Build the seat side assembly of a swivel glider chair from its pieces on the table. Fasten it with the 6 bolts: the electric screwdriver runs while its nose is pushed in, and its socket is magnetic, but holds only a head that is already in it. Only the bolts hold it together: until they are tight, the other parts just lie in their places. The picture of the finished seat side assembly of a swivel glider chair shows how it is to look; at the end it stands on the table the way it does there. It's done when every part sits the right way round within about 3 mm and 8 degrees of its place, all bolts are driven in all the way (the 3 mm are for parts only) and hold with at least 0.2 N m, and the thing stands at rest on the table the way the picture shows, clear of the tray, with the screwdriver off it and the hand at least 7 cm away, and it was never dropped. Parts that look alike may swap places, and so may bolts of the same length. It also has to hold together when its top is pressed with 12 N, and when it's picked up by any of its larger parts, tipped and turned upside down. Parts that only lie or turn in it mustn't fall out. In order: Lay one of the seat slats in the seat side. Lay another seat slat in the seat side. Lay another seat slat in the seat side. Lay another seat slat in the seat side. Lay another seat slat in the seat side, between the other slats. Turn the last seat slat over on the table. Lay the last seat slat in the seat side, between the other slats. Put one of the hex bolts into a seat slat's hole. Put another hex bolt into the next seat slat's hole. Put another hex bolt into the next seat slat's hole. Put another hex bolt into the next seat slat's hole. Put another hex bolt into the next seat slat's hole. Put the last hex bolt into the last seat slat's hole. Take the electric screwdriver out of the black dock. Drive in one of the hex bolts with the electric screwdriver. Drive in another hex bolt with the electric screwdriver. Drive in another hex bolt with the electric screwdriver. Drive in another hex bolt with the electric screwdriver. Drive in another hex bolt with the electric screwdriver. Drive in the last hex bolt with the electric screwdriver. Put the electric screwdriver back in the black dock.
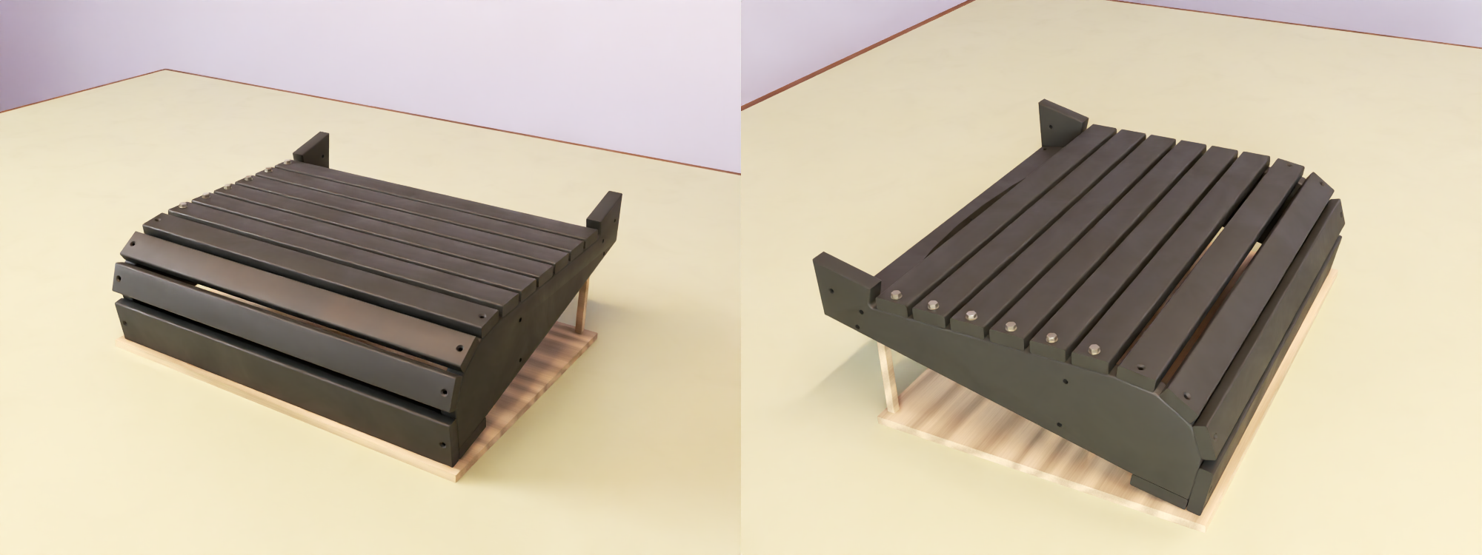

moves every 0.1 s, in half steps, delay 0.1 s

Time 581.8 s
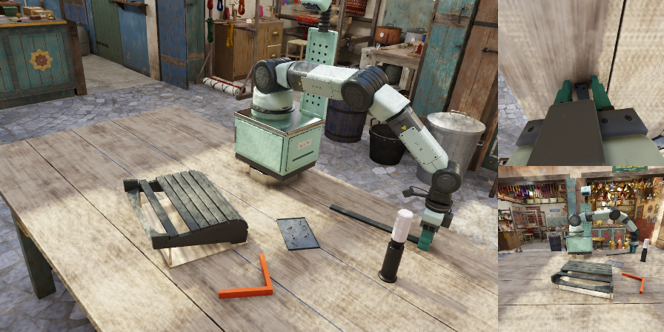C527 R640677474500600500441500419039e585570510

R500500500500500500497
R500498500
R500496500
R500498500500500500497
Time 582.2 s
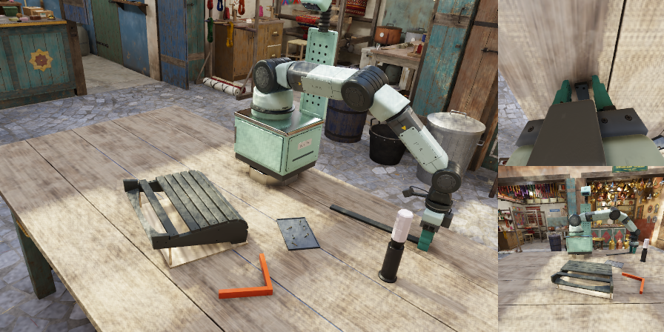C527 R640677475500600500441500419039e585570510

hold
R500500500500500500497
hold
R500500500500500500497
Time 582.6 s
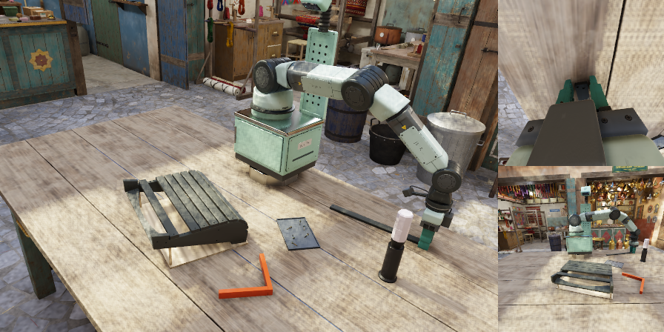C527 R640677475500600500441500419033e585570510

hold
R500500500500500500497
hold
R500500500500500500497
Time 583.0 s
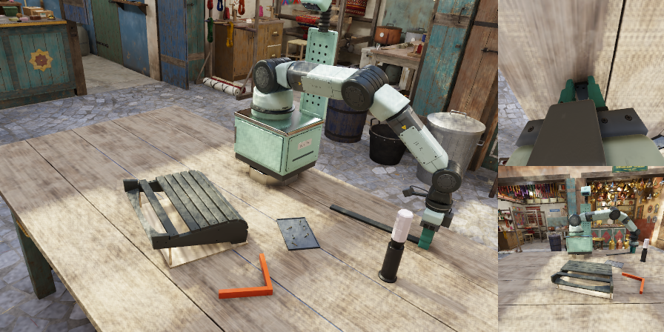C527 R640677475500600500441500419027e585570510

hold
R500500500500500500497
hold
hold
R500500500500500500496
R500500500500500500509
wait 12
Re483508487
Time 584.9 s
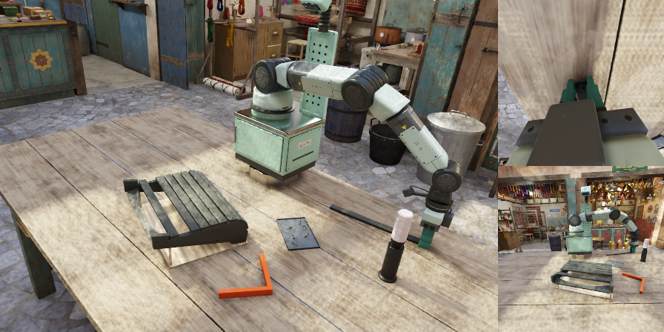C527 R640677474500600500441500420023e585570510

Re471518476
R498500500e467522474
Re469524476
Re471528478
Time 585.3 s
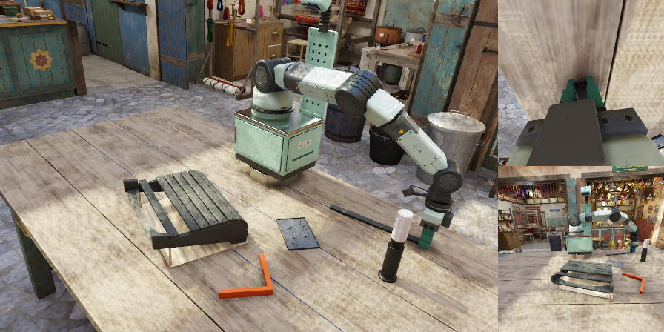C527 R640677475500600500441500419023e580573506

Re471532480
Re471536482
Re473538483
Re475540485
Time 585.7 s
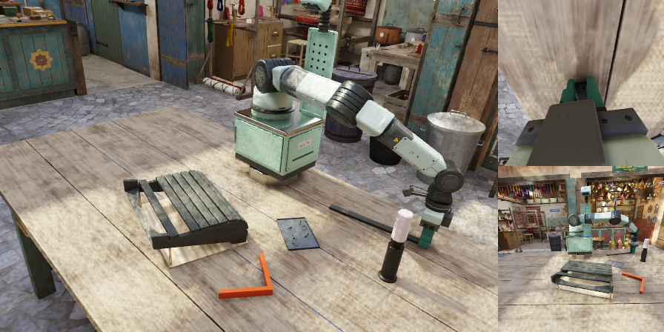C527 R640677475500600500441500419023e573580502

Re477542489
Re477546491
R500494500e484538495
R498476502502502504500
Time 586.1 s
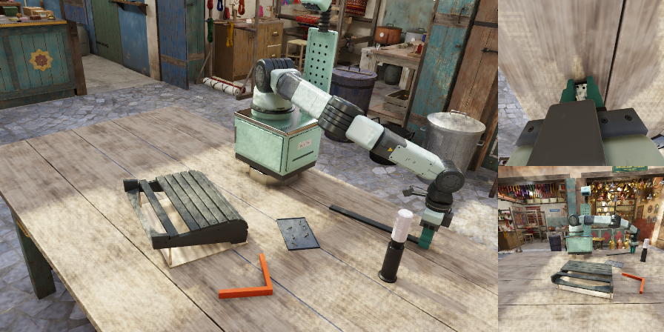C527 R640677475500600500441500419023e568589499

R494456504504500508500
R490436507509500510500e504470500
R486424509511500511500
R481418513511500513500
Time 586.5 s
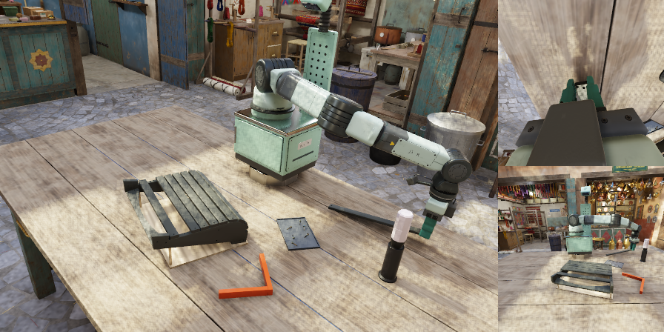C527 R639666476495600504440500420023e567587498

R479414517509500514500
R477418521509500516500e496460500
R473418523511500515500
R467420526511500513500
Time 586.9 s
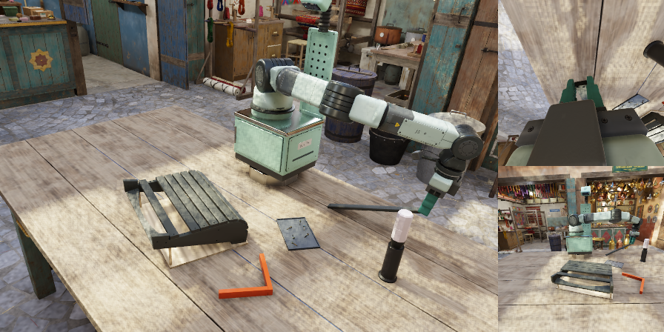C527 R634648480485598511440499420023e567577498

R465420526511500513500
R463424528511500513500
R458426532511500513500e478466497
R454432533511500513500e472478492
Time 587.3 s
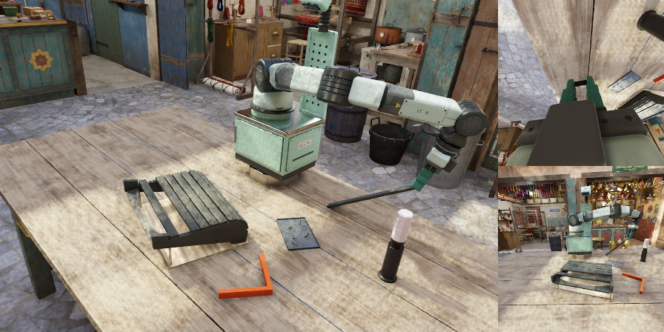C527 R626630486475595518441500420023e563567498

R450438535511500515500
R446442537511500515500
R442446539511500513500e462472494
R440450543511500513500
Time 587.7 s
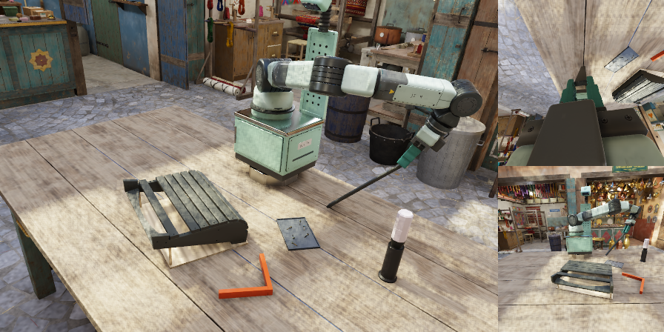C527 R615617493466591525441499420023e556560497

R436454547511500515500e458476494
R435458550511502515500e453496488
R436462547511502511500
R436464547509500510500e450466503
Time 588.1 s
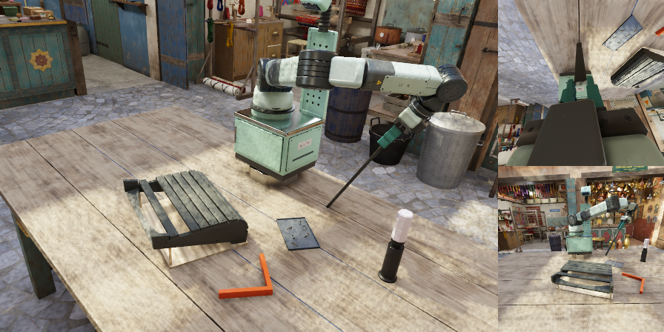C527 R601607504458585531440500420023e547556495

R440464545507500510500e455442514
R450462537e463436520
R463466528504500504500
R477474519
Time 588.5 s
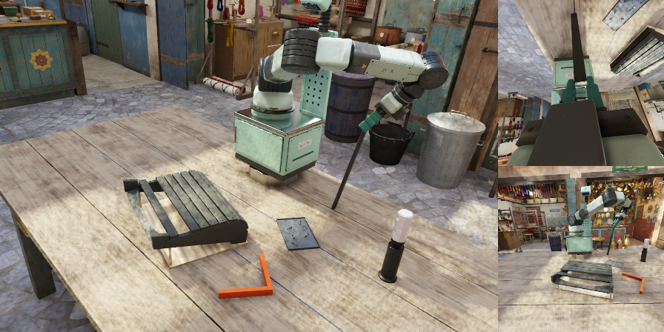C527 R589599513453582534440499420023e536546497

R487484511
R494492504
hold
hold
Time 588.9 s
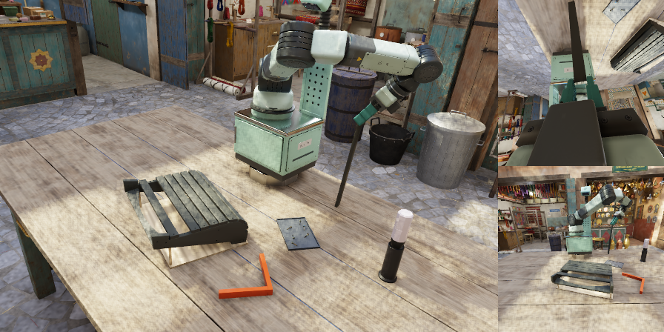C527 R587596515453581535440500420023e533542499

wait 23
R500500500500500500490
hold
hold
hold
R502500496496498496500e494488506
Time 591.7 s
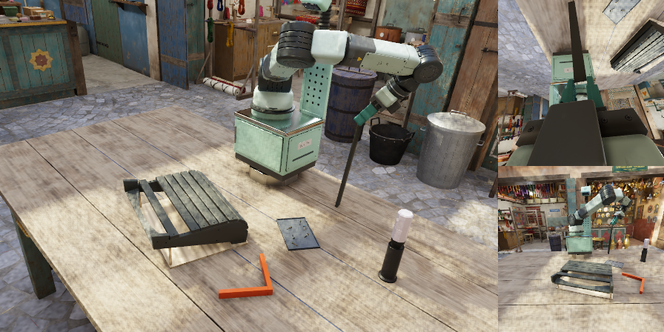C527 R587596515453581535440500420023e533542499

R505500490489496485500e483466517
R511502481480492471500e466444530
R514508471470488456500e442436539
R518518463463484444500
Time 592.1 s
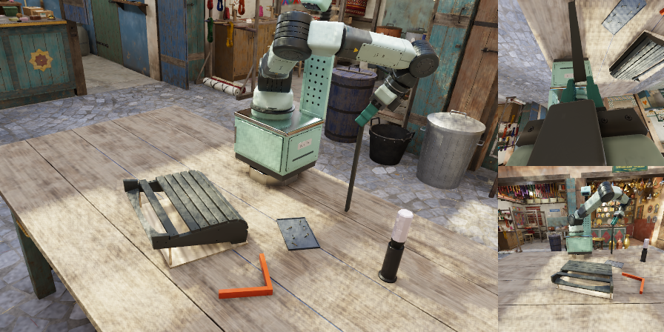C527 R588596513461588527443500418023e530535502

R522530463465482440500
R524542467469482442500
R522554469473484445500e414536495
R515564473477486451500
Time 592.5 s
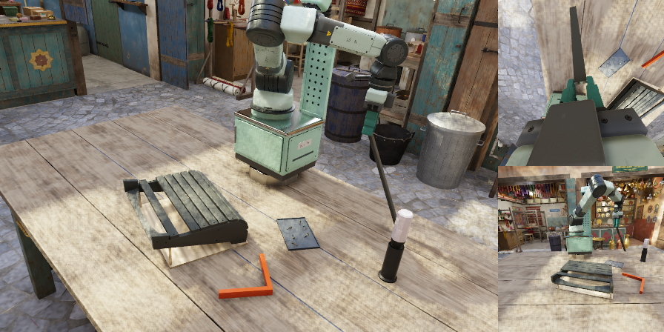C527 R592603505501600499454499411023e512530507

R505568482484488457500
R488566495488492469500e434550496
R466562508493496482500
R453558519498498492500
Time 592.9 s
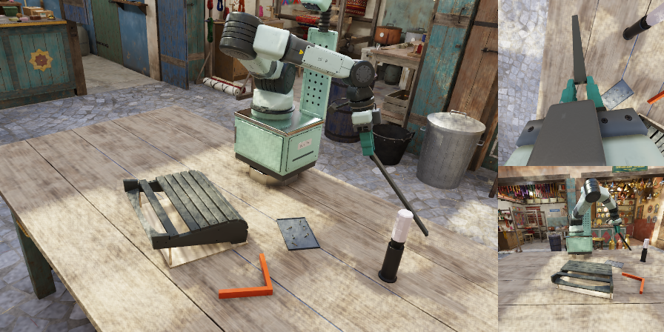C527 R593617501531594487462500407023e496540506

R451554519
R451556519e462532504
R453558517502500504500
R457560516502500506500
